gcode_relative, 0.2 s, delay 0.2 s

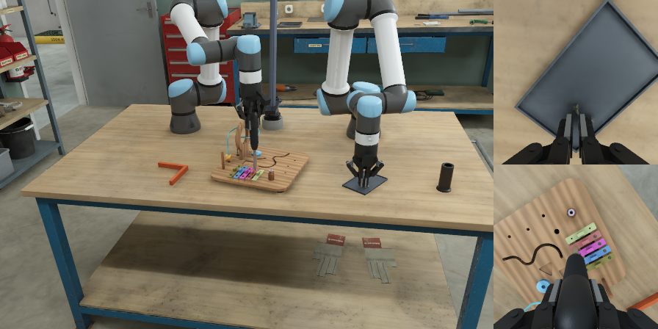R 495 10 222, 1 1 -100, 74 -68 1, 30. L 540 406 35, -1 0 -100, -13 99 0, 6. Camera 1915 318 796, -87 -21 -46, -21 98 -5

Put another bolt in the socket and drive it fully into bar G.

T1 G91 G1 X0.0 Y0.0 Z0.0 A0.0 B0.0 C0.0 S20.6
T2 G91 G1 X-3.5 Y-0.4 Z0.1 A0.0 B0.0 C0.0 S8.0
